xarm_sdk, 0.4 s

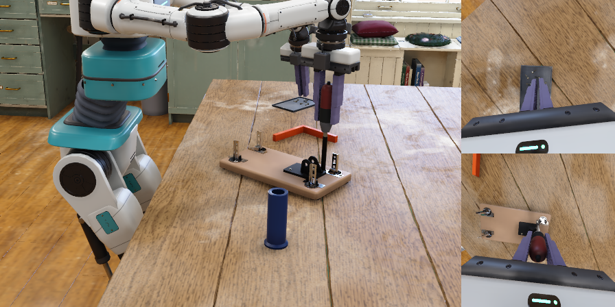R 577 -232 169, 1 2 -100, 82 -57 0, 33. L 536 426 45, 13 22 -97, 87 -50 0, 7. Base. Camera 485 -1640 619, -9 93 -36, 100 10 1
right.set_servo_cartesian([577.4, -232.3, 169.2, 179.9, -1.3, 55.1])
right.set_gripper_position(217)
left.set_servo_cartesian([536.5, 425.7, 44.6, -179.9, -14.8, 60.2])
left.set_gripper_position(47)
base.move(0.0, 0.0, 0.0)

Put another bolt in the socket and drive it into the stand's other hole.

right.set_servo_cartesian([577.8, -232.0, 163.7, 180.0, -1.1, 55.1])
right.set_gripper_position(0)
left.set_servo_cartesian([537.1, 425.6, 44.3, -179.9, -14.8, 60.2])
left.set_gripper_position(57)
base.move(-0.2, 0.0, 0.0)
